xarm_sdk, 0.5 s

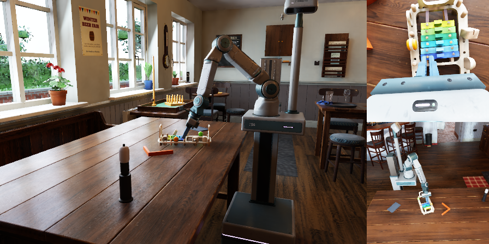R 340 -433 50, 14 -42 -90, -95 -30 0, 6. Base. Camera 1813 111 444, -92 -34 -19, -35 94 0
arm.set_servo_cartesian([339.9, -432.7, 49.5, -179.9, -26.2, -72.3])
arm.set_gripper_position(48)
base.move(0.0, 0.0, 0.0)

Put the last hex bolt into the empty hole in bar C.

arm.set_servo_cartesian([342.4, -431.1, 49.3, -179.9, -26.2, -72.3])
arm.set_gripper_position(27)
